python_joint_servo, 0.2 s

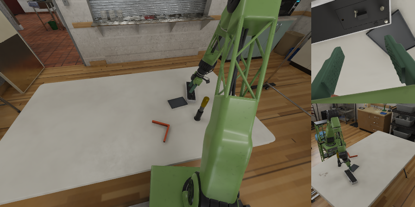R joints 10 38 114 29 33 61, 777 -67 103, 4 26 -96, -99 11 -1, 70. Torso joints 587. Base. Head 2 48. Camera 19 197 747, 67 2 -74, 3 -100 0
arm.servo_j([0.179, 0.666, 1.987, 0.506, 0.567, 1.056])
arm.gripper.move(0.070)
torso.move(0.587)
base.move(0.000, 0.000, 0.000)
head.move(0.034, 0.836)

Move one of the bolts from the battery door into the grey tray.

arm.servo_j([0.177, 0.666, 1.989, 0.503, 0.562, 1.049])
